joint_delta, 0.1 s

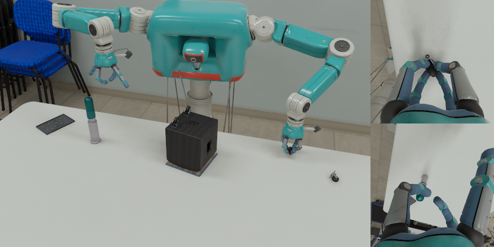R joints 84 77 -66 116 -76 93 -97, 403 -294 1060, 1 0 -100, 91 -42 1, 11, tips 0 -12 111, 97 0 108, 0 13 111, -96 0 108. L joints 32 80 -58 112 -107 67 89, 348 424 791, -1 0 -100, 67 74 -1, 14, tips 0 14 123, 16 0 123, 0 -14 123, -17 0 123. Torso joints 453. Base. Camera 1586 237 1693, -82 -16 -55, -19 98 -1

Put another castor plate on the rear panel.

R500500500500500500500501t500500500i500500500m500500500r500500500 L505510506508511507499486t500489494i484500491m500514492r516500492 B500500500
